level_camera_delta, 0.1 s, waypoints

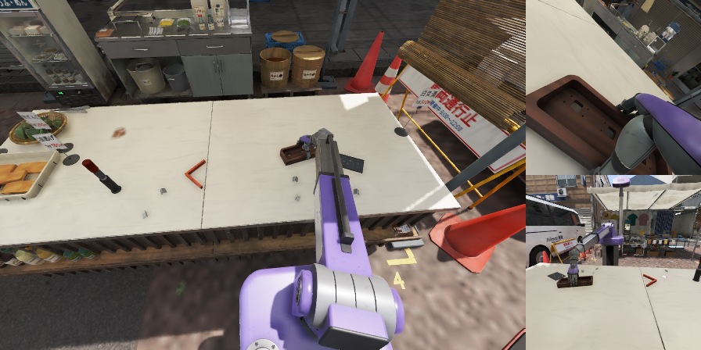R 231 867 803, -1 100 1, -36 -1 93, 93, tips 16 -11 121, 21 108 117, 4 103 123, -12 108 118, -28 95 102. Base. Head -5 54. Camera 1653, 0 81 59, 100 0 0

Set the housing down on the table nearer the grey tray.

R499501500499502500500t500497499i500501498m500503500r500502499l500502498
